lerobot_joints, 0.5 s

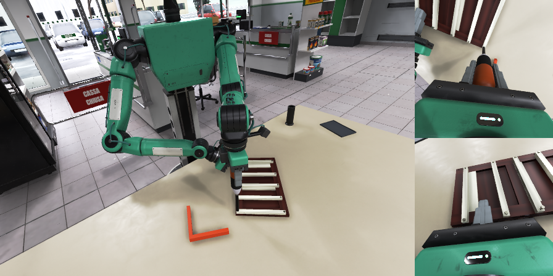R joints 31 26 -70 96 -148 27 6, 533 66 22, 43 73 -53, 87 -50 0, 0. L joints 58 -20 -20 46 6 -105 101, 717 -65 184, 1 0 -100, 95 -30 1, 36. Torso joints 694. Base. Camera 1122 -288 643, -79 28 -55, 40 91 -11
{"right_j1.pos": 30.8, "right_j2.pos": 25.7, "right_j3.pos": -69.8, "right_j4.pos": 96.0, "right_j5.pos": -147.9, "right_j6.pos": 26.9, "right_j7.pos": 6.4, "right_grip.pos": 0, "left_j1.pos": 57.8, "left_j2.pos": -19.9, "left_j3.pos": -19.6, "left_j4.pos": 46.3, "left_j5.pos": 6.3, "left_j6.pos": -105.1, "left_j7.pos": 100.9, "left_grip.pos": 32, "t1.pos": 694.2, "forward.pos": 0.0, "left.pos": 0.0, "turn_left.pos": 0.0}

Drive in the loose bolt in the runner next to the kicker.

{"right_j1.pos": 30.6, "right_j2.pos": 25.9, "right_j3.pos": -70.7, "right_j4.pos": 94.8, "right_j5.pos": -147.6, "right_j6.pos": 28.3, "right_j7.pos": 6.3, "right_grip.pos": 0, "left_j1.pos": 56.2, "left_j2.pos": -14.1, "left_j3.pos": -27.6, "left_j4.pos": 59.4, "left_j5.pos": 16.7, "left_j6.pos": -113.8, "left_j7.pos": 106.2, "left_grip.pos": 24, "t1.pos": 693.6, "forward.pos": 0.0, "left.pos": 0.0, "turn_left.pos": 0.0}
